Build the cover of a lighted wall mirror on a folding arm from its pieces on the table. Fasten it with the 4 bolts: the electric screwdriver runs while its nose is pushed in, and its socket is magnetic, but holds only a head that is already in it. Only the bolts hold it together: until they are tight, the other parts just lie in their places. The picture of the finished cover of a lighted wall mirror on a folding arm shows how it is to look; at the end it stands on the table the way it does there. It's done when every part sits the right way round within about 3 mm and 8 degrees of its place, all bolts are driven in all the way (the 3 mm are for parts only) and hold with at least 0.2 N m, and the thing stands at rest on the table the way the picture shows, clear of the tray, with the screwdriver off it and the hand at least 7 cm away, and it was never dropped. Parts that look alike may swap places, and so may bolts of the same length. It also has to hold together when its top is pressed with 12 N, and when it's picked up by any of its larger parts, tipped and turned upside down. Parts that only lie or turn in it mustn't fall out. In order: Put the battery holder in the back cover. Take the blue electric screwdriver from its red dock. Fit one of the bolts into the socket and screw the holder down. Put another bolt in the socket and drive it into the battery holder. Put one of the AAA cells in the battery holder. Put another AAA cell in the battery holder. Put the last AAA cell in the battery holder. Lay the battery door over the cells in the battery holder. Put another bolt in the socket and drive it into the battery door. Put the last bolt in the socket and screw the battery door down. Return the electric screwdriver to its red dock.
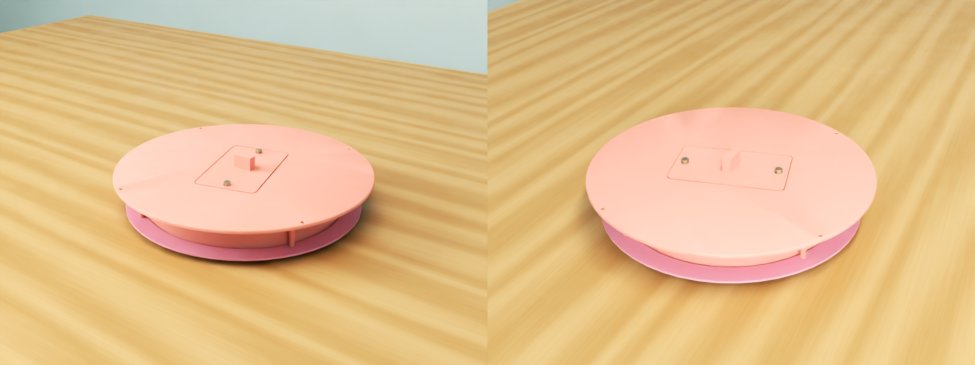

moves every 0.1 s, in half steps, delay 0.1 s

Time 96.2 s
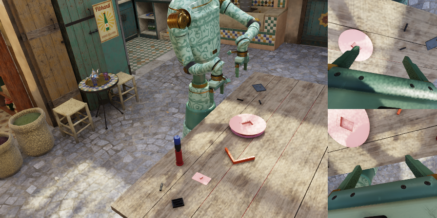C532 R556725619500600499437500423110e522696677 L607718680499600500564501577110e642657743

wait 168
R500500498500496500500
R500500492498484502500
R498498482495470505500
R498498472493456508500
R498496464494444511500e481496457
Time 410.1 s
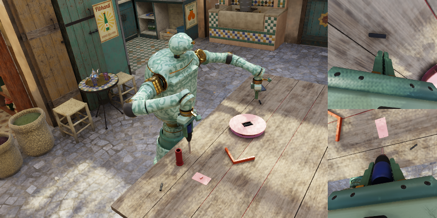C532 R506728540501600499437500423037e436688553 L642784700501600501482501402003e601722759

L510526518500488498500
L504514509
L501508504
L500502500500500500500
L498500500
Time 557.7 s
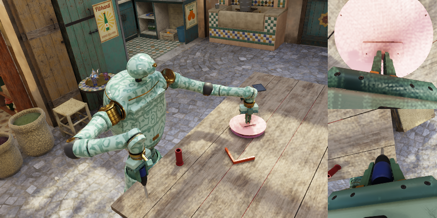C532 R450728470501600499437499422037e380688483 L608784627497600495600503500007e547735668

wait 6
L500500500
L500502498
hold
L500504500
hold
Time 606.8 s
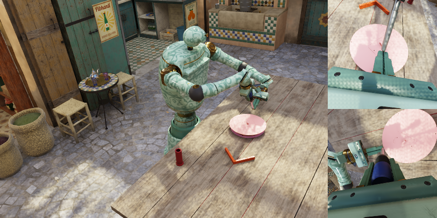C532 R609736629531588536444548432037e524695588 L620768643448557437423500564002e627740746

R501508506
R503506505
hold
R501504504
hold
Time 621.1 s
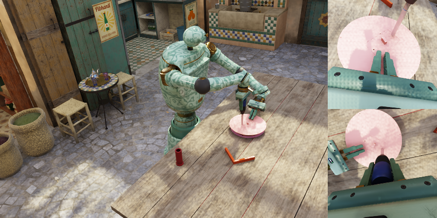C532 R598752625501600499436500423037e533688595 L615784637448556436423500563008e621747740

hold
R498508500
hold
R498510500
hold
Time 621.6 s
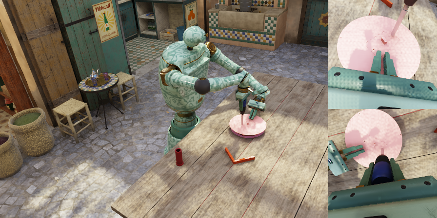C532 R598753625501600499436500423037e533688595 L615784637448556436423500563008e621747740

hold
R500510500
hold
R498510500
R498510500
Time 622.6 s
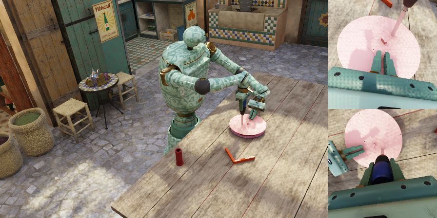C532 R598754625501600499436500423037e533689595 L615784637448556436423500564008e621747740

hold
hold
hold
hold
hold
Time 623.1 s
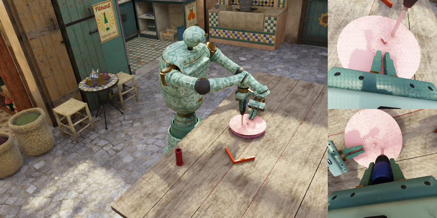C532 R598754625501600499436500423037e533689595 L615784637448556436423500564008e621747740

R498512500
hold
hold
hold
hold
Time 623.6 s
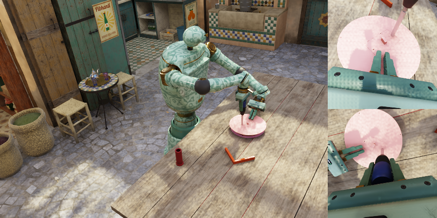C532 R598754625501600499436500423037e533689595 L615784637448556436423500563008e621747740

hold
R498512500
hold
hold
hold
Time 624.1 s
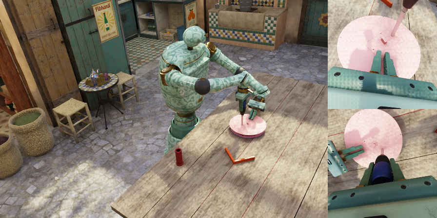C532 R598754625501600499436500423037e533689595 L615784637448556436423500563008e621747740

hold
hold
R498512500
hold
hold
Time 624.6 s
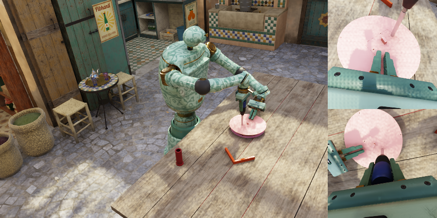C532 R598754625501600499437500423037e533689595 L615784637448556436423500564008e621747740

hold
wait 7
Re503488505
hold
hold
R500510500
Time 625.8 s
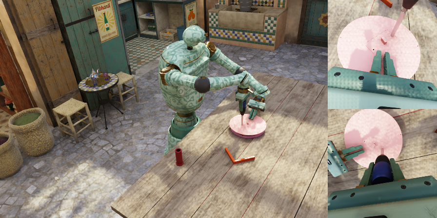C532 R598754625502600499436500423037e533687595 L615784637448556436423500564008e620747739

R498508500
R498506500 L500502500
R498502502
R500500502
R500498502
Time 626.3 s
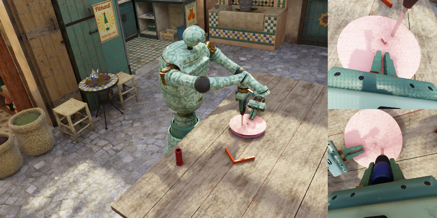C532 R598754625501600499436500423037e533686595 L615784637448556436423500563008e620747740

R498494502
R498490502
R498484502
R500474502
R502472500
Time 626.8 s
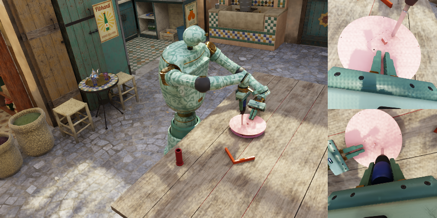C532 R598752626501600500436500423037e533685595 L615784637447556436423500563008e621747740

R500476500
R498484500
hold
hold
R500496500
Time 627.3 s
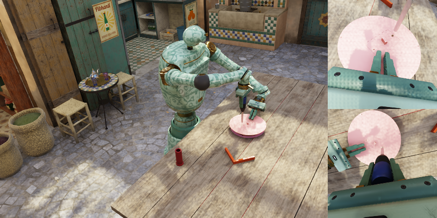C532 R598747626501600500436500423037e532683596 L615784637447556436423500563008e621747740

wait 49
R500492500 L500496500
R500484498 L500490502
R500468500505500495500 L500478508502508498500
R500450502512500489500 L500470520504518497500
R506438501523500481500 L503468532503530495500
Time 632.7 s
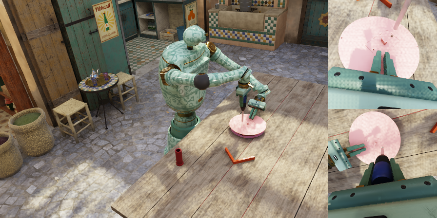C532 R598744625502600501436502423037e531681595 L615782638446557437424500565008e622746740

R516432499532500475500 L506472546505540493500
R525436495537500472500 L508474560506554491500
R529442492539500469500 L513478571508564488500
R524458489530500475500 L518488578507568486500
R514474491517500484500 L521498581505570487500
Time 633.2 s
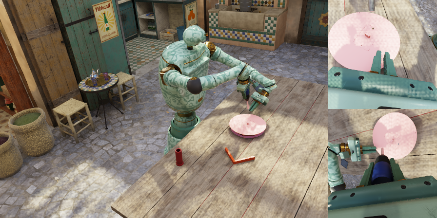C532 R603728624525592529441538429037e521684588 L618775651431564466457501590008e627736736

R507486496509500492500 L524502583503570487500
L526500583503570485500
L525500579501566485500
L526500574499564486500
L528500576495566487500
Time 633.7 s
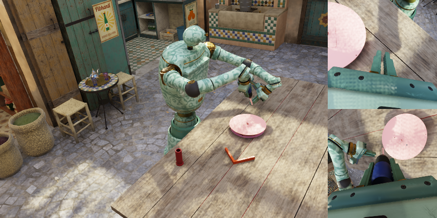C532 R605725623531587537444548432037e519687587 L624775672434574512518501598008e631727732

L531500577493568487500e522466526
L533500577493568487500e525458533
L532498575493570487500e521460541
L530500573490570490500e516466548
L530502573488568492500e512474557
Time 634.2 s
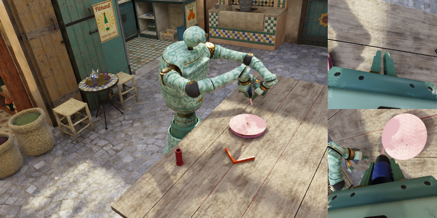C532 R605725623531588537444548432037e519687586 L633776692461583540572500569008e636719740

L531502571489568494500
L533502569489568494500
L528502566487564497500
L525500562487562499500
L525498562488564501500
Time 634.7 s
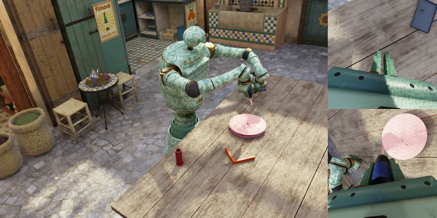C532 R605725623531588537444548432037e519687586 L641776711494590544599501513008e636718759

L526498564486566503500
L528498566487566505500
L529500568487566505500
L526502564487568507500e453490598
L523502563488568509500
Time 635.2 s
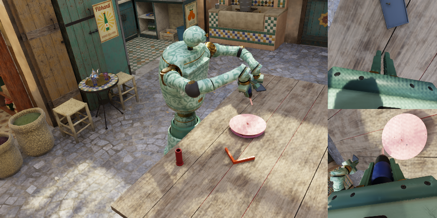C532 R605725623531588537444548432037e519687586 L648776728514595529588501453008e628720785

L521502559490566510500
L520500557492564510500
L518500557492564512500
L519500559492566512500
L516508558495568513500
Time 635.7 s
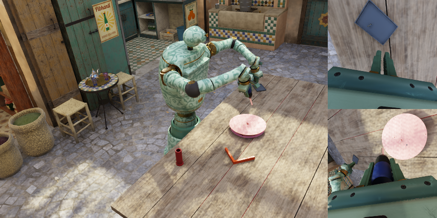C532 R605725623531588537444548432037e519687586 L654777744517598510545501411008e617706804

L514518556497568515500
L515532550499566515500
L513540544501564514500
L507542535501554512500
L504536528502542508500
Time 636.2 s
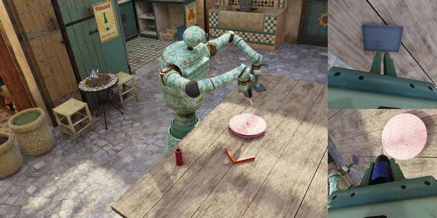C532 R605725623531588537444548432037e519687586 L659784759506600500485501401008e614697809

L500530520501530506500
L498524511501518504500
L499514504
L499506504
L498502502
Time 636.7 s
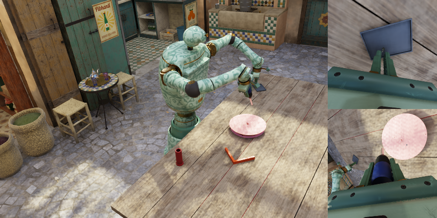C532 R605725623531588537444548432037e519687586 L659791763501600500461501408008e614701808

hold
hold
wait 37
L500500500500500500503
L500502498
L502502498
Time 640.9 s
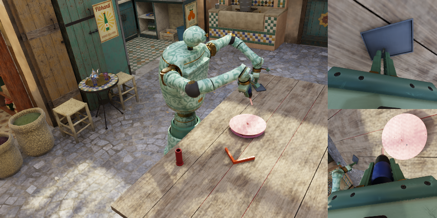C532 R605725623531588537444548432037e519687586 L659792763501600501461501408011e615701808

L505504497
L507504496
L506504499
L502502500
L500504500
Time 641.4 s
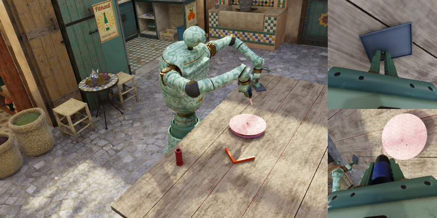C532 R605725623531588537444548432037e519687586 L661793763501600500461501408011e615703807

L500504500
L500506500
L500506500
L498506500
L498506500
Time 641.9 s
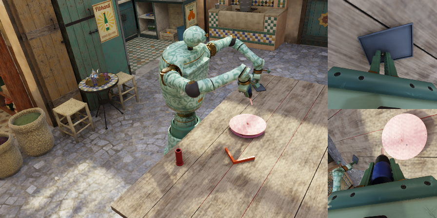C532 R605725623531588537444548432037e519687586 L661795762501600500461501408011e615705806

L500500500
hold
hold
L498500500
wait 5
L498498500500502500495
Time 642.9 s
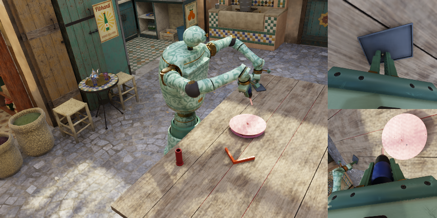C532 R605725623531588537444548432037e519687586 L661795762501600500461501408011e615705806

hold
hold
hold
L500498502500500498497
L500498502500500498505
L498498500
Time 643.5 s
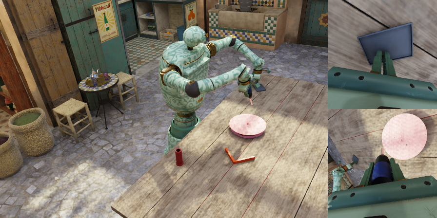C532 R605725623531588537444548432037e519687586 L661794762501600501461501408006e615704807

L498500498
L500500498
L504500499
L506498499
L506498501
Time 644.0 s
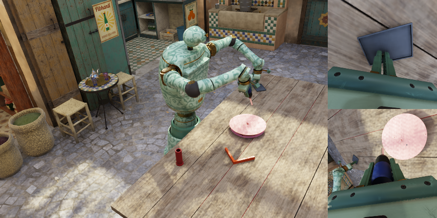C532 R605725623531588537444548432037e519687586 L661795762502600500461501408007e615705806

L506500501
hold
L502500502500500500514
L500500502500500500505
hold
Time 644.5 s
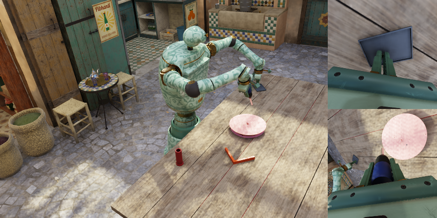C532 R605725623531588537444548432037e519687586 L663795762501600500461501408007e616706806

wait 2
L500498500
L500494498
L500490498
L496488501500500500503
L492490502
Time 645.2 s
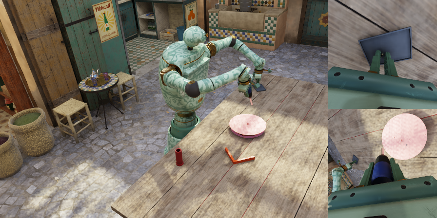C532 R605725623531588537444548432037e519687586 L663794762501600500461501408012e616705806

L489492504500500500495
L487494505
L491496504
hold
hold
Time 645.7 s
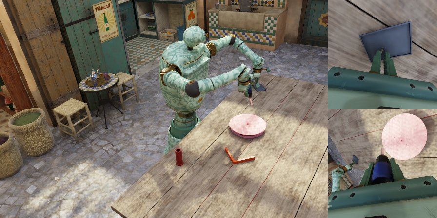C532 R605725623531588537444548432037e519687586 L660792763501600501461501408009e615702807

hold
hold
L498498500
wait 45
L500502502
L500504502
L498506502
L500506502500500498500
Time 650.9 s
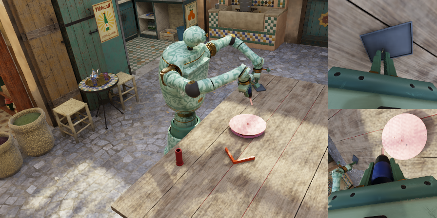C532 R605725623531588537444548432037e519687586 L660792763501600501461501408009e615703807

L500506502
L500506502
L500506502
L500504500
L500504500
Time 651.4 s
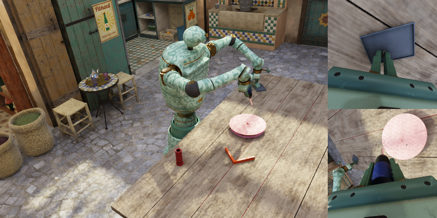C532 R605725623531588537444548432037e519687586 L661794763502600500461501408009e615703807

hold
L500498500
hold
hold
L498500500
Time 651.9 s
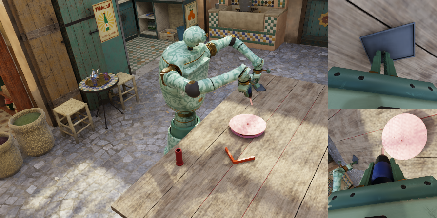C532 R605725623531588537444548432037e519687586 L661795763502600500461501408009e615704807

hold
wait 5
L498498500500500500491
hold
hold
hold
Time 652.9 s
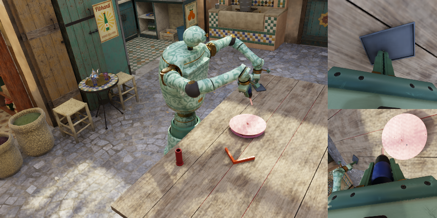C532 R605725623531588537444548432037e519687586 L661795763502600500461501408002e615704807

hold
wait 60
L500494502
L500484500500496500500
L497468495500490498500
L497458486499480496500
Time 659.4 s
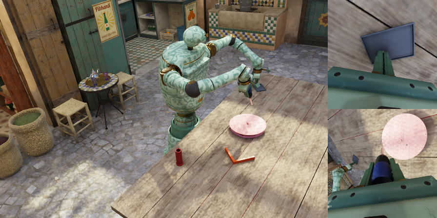C532 R605725623531588537444548432037e519687586 L661793763502600500462501408002e615703807

L497452478498464492500
L496448472498450490500
L493448467498440488500
L490452463499436486500
L489462459501434485500
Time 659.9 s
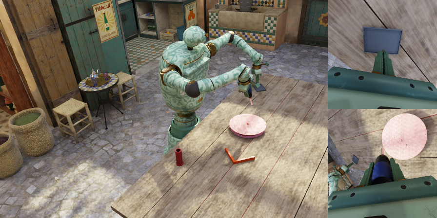C532 R605725623531588537444548432037e519687586 L660780757510600501498501400002e613697809

L489474455503432487500
L486484452505432487500
L483492448508432488500
L483498446510432490500
L481500447512432489500
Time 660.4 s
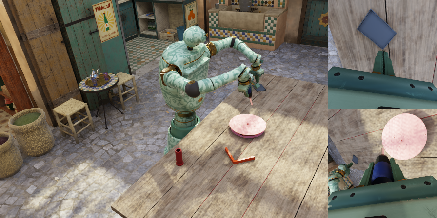C532 R605725623531588537444548432037e519687586 L657774744518597514558501418002e618708803

L478500445512432489500
L476498444512432491500
L476496446515432495500
L476494446515432495500
L478494445514432497500e541468414
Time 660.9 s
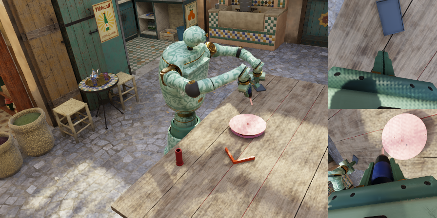C532 R605725623531588537444548432037e519687586 L651774729510593535595502469002e629722782

L476496444514432499500
L475496442515432501500e529458416
L474496442513434501500
L476494446511436504500
L475494448511438506500
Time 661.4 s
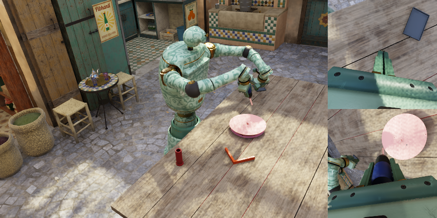C532 R605725623531588537444548432037e519687586 L645773714484587546595501531002e638713759

L474494442510436508500
L474494434510434508500
L473494432508434511500
L474494434506434511500e493512467
L476496434506432511500
